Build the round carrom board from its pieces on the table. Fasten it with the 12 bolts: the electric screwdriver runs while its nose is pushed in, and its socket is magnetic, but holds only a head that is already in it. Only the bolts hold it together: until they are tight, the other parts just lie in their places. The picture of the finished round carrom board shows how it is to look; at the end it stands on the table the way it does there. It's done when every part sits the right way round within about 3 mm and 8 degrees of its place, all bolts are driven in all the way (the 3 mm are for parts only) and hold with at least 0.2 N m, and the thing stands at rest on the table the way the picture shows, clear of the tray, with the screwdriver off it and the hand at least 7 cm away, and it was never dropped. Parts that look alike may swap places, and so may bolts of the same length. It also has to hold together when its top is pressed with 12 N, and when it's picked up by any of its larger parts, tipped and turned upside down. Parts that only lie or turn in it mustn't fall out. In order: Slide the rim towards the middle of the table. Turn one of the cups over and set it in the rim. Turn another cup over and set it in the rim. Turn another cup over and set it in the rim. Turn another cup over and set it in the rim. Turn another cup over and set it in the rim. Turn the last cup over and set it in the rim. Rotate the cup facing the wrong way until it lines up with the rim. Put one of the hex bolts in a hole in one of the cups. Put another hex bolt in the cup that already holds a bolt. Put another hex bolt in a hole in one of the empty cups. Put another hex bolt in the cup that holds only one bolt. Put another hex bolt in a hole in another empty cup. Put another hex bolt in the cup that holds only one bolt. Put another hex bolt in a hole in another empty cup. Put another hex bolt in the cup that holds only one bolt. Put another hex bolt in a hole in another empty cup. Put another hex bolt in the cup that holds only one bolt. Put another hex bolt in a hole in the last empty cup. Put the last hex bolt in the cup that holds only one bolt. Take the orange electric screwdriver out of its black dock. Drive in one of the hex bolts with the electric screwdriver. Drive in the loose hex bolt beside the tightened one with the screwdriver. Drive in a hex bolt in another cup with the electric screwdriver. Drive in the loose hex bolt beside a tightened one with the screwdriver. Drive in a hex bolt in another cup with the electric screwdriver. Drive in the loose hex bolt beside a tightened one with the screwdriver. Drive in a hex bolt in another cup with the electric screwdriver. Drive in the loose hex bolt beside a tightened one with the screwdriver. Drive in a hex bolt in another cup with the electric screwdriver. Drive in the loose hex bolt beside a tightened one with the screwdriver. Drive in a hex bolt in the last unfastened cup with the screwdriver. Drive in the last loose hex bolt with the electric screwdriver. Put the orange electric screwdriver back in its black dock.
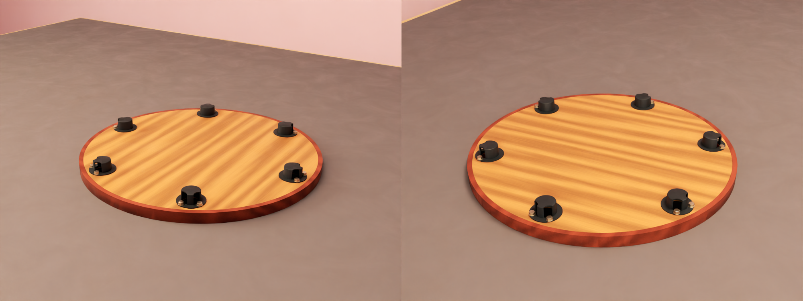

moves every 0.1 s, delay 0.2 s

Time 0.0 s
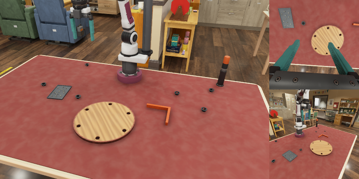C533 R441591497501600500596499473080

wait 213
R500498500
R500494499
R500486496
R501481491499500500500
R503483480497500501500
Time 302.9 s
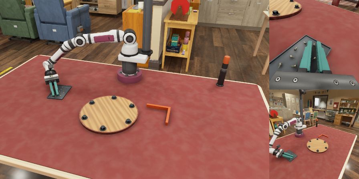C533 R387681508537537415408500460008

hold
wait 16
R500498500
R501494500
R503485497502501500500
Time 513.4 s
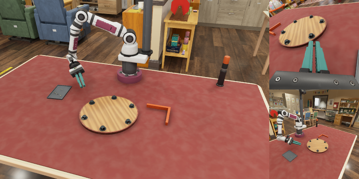C533 R430667511547535419413535465006

R515500494502481502500
R515501495502481502500
R516500494502481503500
R516500494501481503500
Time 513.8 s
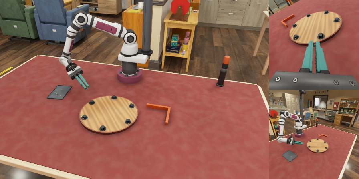C533 R436667508566539436425534444006

R516500494501481504500
R516501494501481504500
R516500494502482504500
R516500494501482505500
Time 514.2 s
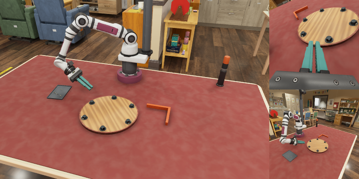C533 R443667506579544457441532426006

R516499494501481506500
R517499494501481506500
R518499494500482506500
R517499494500482507500
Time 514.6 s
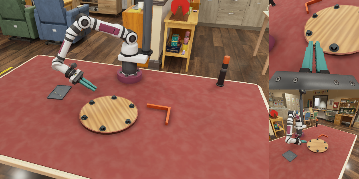C533 R449667503583552480461530413006

R517500494500482507500
R517500494499482507500
R517500495498483508500
R517500495498483508500
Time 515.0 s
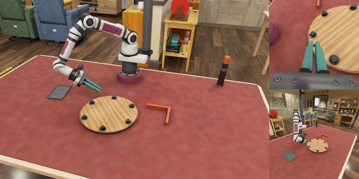C533 R456667500580560502482527405006

R517500494498483508500
R517500494498483508500
R517499494497483509500
R518499495496483509500
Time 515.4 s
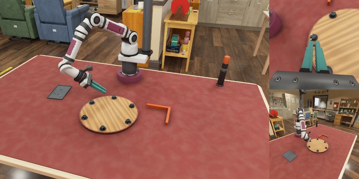C533 R463667498569570519503524403006

R517499495496483509500
R517500495496483508500
R517500495495484508500
R518500495494484508500
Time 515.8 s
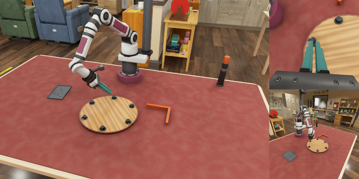C533 R470667495553579531524520405006

R518499495494484508500
R517500495493484508500
R517501495493484508500
R518501496493484508500
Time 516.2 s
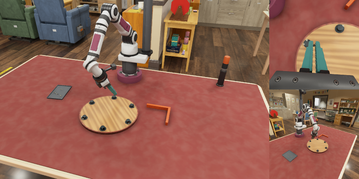C533 R478667493535587534544517412006

R518500496492484507500
R517500496491484507500
R516500496491484507500
R516500495491484506500
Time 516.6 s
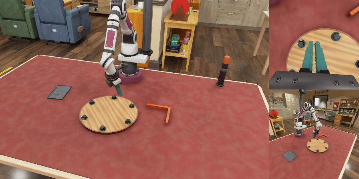C533 R485667491517594530562514422006

R517500495491485505500
R518499495490485505500
R518499495490484505500
R517500496490484505500
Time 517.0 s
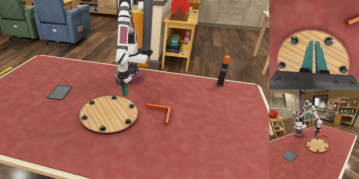C533 R492667489502598519577511437006

R516503496490485504500
R515506496490485504500
R513513496492488503500
R509519497495491501500
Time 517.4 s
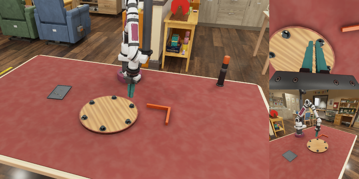C533 R498668487493600506587509452006

R505520498497495500500
R502516500
R500509500
hold
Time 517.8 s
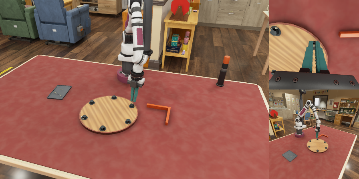C533 R501676486490599498592508461006

hold
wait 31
R500501500
R500503501
R500503501
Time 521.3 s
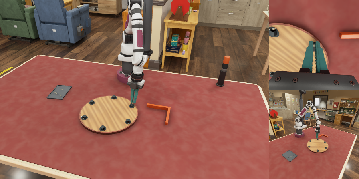C533 R501677485490600498592508461006

R500503501
R500503500
hold
R500502500
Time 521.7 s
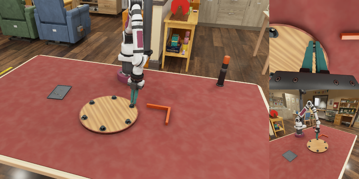C533 R501678486490600498592508461006

hold
R500501499
hold
hold
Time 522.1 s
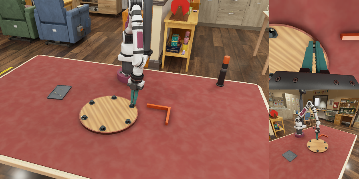C533 R501678486490600498592508461006

R500500499
hold
hold
hold
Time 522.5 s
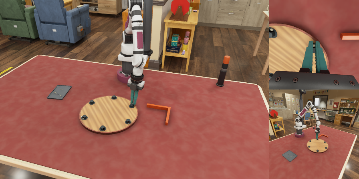C533 R501679485490600498592508461006

R499501500
R500501500
R500501500
hold
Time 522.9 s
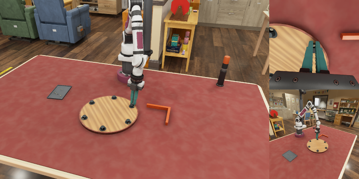C533 R501679485490600498592508461006

hold
hold
hold
hold
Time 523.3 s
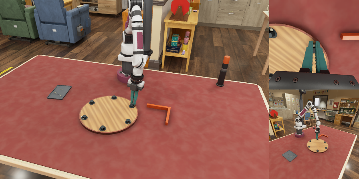C533 R501679485490600498592508461006

hold
hold
hold
hold
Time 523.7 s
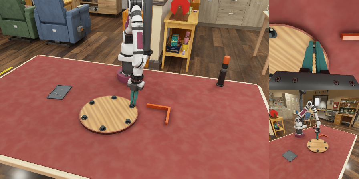C533 R501679485490600498592508461006

hold
hold
hold
hold
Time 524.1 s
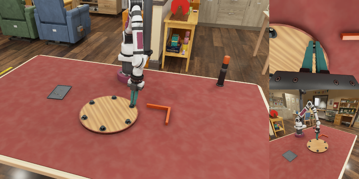C533 R501679485490600498592508461006

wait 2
R500501500
R500501501
R500501501
R500501500
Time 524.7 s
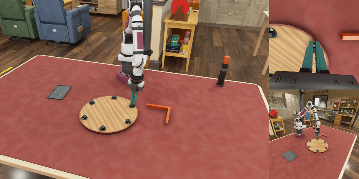C533 R501679485490600498592508461006

R499501499
R499501499
R500501499
hold
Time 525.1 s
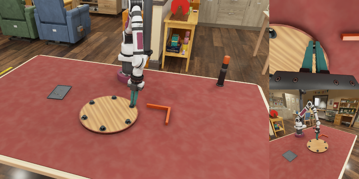C533 R501679485491600498592508461006

R501501500
hold
R500501500
hold
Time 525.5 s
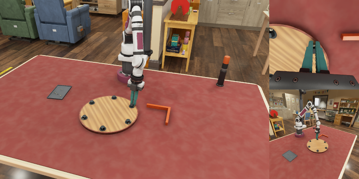C533 R501679485490599498592508461006

hold
hold
hold
hold
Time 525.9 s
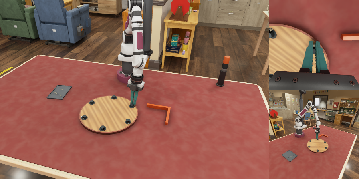C533 R501679485490600498592508461006

hold
hold
R500501500500500500514
R500501500500500500506
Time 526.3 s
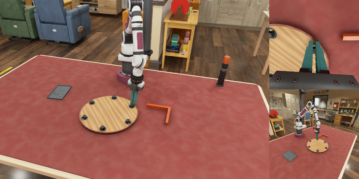C533 R501679485490600498592508461006

hold
hold
hold
hold
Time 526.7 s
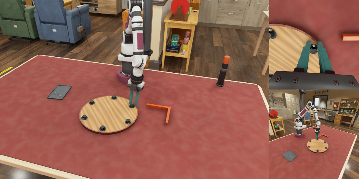C533 R501680485490599498592508461012

hold
hold
hold
hold
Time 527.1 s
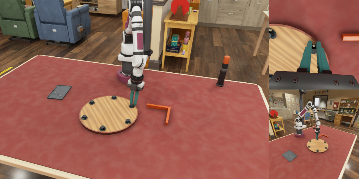C533 R501680485490600498592508461012

hold
hold
hold
hold
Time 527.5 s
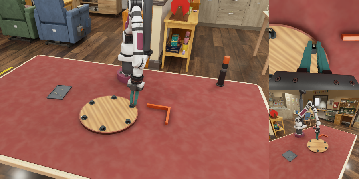C533 R501680485490600498592508461012

hold
hold
hold
hold
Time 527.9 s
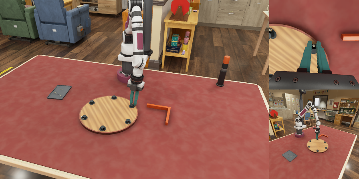C533 R501680485490600498592508461012

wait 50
R501497501
R501493502
R499483502
R496475502
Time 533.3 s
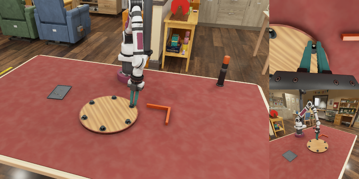C533 R501679486490599498592508461012

R487472504501501500500
R477474506501502499500
R463482509502504498500
R453491512502505498500
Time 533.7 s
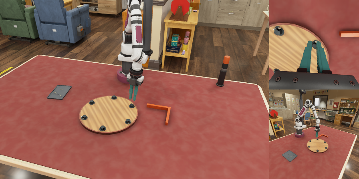C533 R498669487491600498592508461012

R447497514502506498500
R445499514502506499500
R444501515503506499500
R443502516503505499500
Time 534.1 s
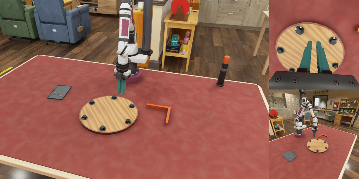C533 R482665491495600500589504455012

R443501514503505499500
R443500513503506499500
R444499513502506499500
R445499513502506499500
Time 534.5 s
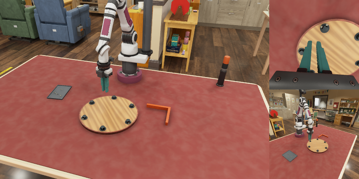C533 R456666498500600504585502448012

R446500514503506499500
R447501514503505499500
R445501513503505500500
R444502513502506499500
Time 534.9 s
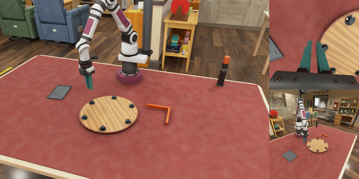C533 R434665504505600506581500441012

R444502513502506499500
R445502513502506499500
R445505513503505499500
R445510514503505499500
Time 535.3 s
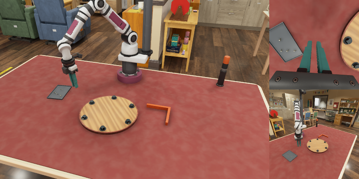C533 R412666510509599508576499434012

R448519513502505499500
R453526512501505499500
R465527509501504500500
R477524505
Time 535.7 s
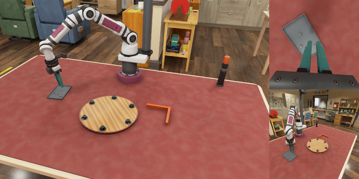C533 R391671516513599511571498429012

R488518502
R495512500500500501500
R498506500
hold
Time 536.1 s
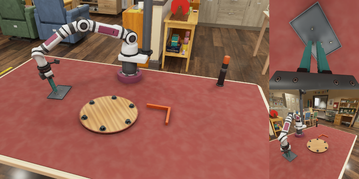C533 R383680518514598511568499427012

hold
hold
hold
hold
hold
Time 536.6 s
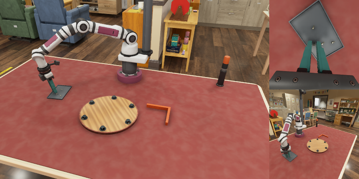C533 R382681518513598511569499427012

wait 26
R500501500500501500500
R500502500500502500500
R499503500500503500500
R499503500
R500503500500501500500
R500503500500501500500
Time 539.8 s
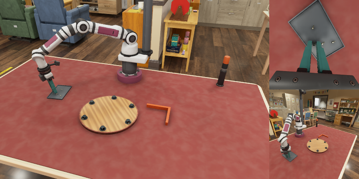C533 R382682518514598511566499425012

hold
hold
R501500500500500500495
hold
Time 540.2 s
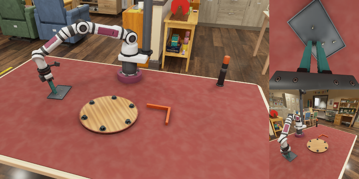C533 R382682518514598511565499424012

R500500500
hold
hold
hold
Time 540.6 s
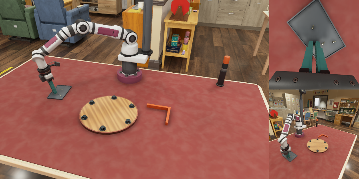C533 R382682518514598511565499424006

R500500500500500500497
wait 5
R500499500
R500496500
R502491500500499500500
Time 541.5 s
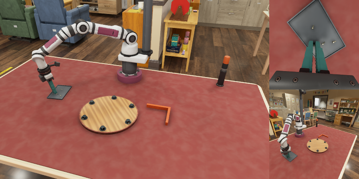C533 R382682518514598511565499424006

R506484500500497500500
R512482499500493500500
R521487499500488500500
R528493500500484500500
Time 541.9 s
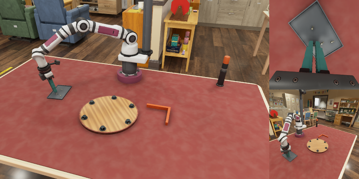C533 R384678518513599511568499426006

R532497500501482499500
R534499500501481499500
R535499501500481499500
R535499502500481499500
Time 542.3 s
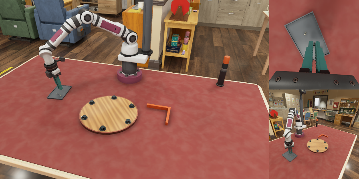C533 R395675517510598514583499444006

R534500501501480499500
R534500501501480499500
R535501501500481499500
R534504500500482499500
